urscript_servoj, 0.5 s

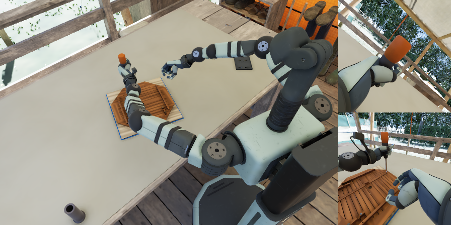R joints 115 0 42 67 -4 -16 8, 611 140 141, -22 66 -72, 95 30 -2, 5, tips 14 26 91, 15 53 92, 5 36 62, -8 34 55. L joints 94 37 48 59 -27 20 25, 780 266 177, 72 -70 5, -70 -72 1, 0, tips 29 -53 87, 17 -31 58, 5 -30 58, -8 -28 53. Torso joints 597. Base. Camera -209 494 994, 56 -25 -79, -44 -90 -4
servoj([2.0036, -0.0022, 0.7347, 1.1641, -0.0681, -0.2849, 0.1327]) # right
rq_move(238) # right
set_thumb([0.014, 0.026, 0.091]) # right
set_index([0.015, 0.053, 0.092]) # right
set_middle([0.005, 0.036, 0.062]) # right
set_ring([-0.008, 0.034, 0.055]) # right
servoj([1.6477, 0.6375, 0.8440, 1.0364, -0.4691, 0.3493, 0.4313]) # left
rq_move(255) # left
set_thumb([0.029, -0.053, 0.087]) # left
set_index([0.017, -0.031, 0.058]) # left
set_middle([0.005, -0.030, 0.058]) # left
set_ring([-0.008, -0.028, 0.053]) # left
set_torso([0.597])
set_base([0.000, 0.000, 0.0000])

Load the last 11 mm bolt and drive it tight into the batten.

rq_move(239) # right
set_thumb([0.015, 0.027, 0.091]) # right
servoj([1.6381, 0.6310, 0.8418, 1.0302, -0.4732, 0.3527, 0.4302]) # left
rq_move(253) # left
set_thumb([0.028, -0.055, 0.085]) # left
set_index([0.018, -0.038, 0.047]) # left
set_middle([0.005, -0.039, 0.048]) # left
set_ring([-0.008, -0.038, 0.045]) # left
set_base([0.000, 0.000, -0.0004])
